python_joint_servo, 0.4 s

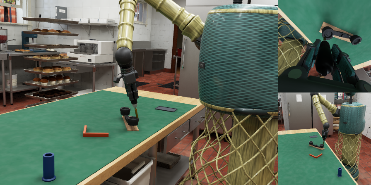R joints 130 19 29 126 -60 -58 62, 500 -179 219, -29 -31 -90, 13 -95 28, 32. Torso joints 734. Base. Camera 774 1250 523, -21 -96 -20, -98 20 5
arm.servo_j([2.269, 0.338, 0.501, 2.207, -1.048, -1.010, 1.086])
arm.gripper.move(0.032)
torso.move(0.734)
base.move(0.000, 0.000, 0.000)

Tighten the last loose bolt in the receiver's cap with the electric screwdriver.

arm.servo_j([2.294, 0.351, 0.522, 2.208, -1.032, -1.032, 1.079])
arm.gripper.move(0.022)
torso.move(0.732)
base.move(0.000, 0.000, 0.001)
